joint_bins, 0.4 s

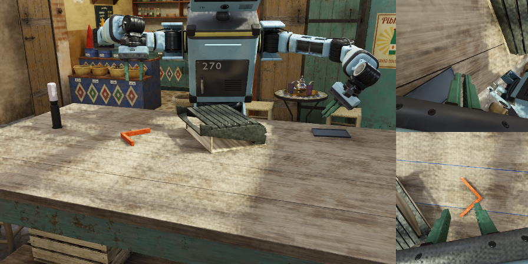R joints 127 72 -84 115 89 -91 43, 485 -371 255, 26 0 -97, 0 -100 0, 44. L joints 111 60 -94 67 126 -92 -37, 505 401 110, -27 -55 -79, -57 -57 59, 6. Torso joints 391. Base. Camera 1900 -98 498, -95 -1 -32, -1 100 -1

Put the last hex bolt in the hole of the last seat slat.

128 128 128 128 128 128 128 103 128 117 136 121 119 119 82 0 128 128 128 128
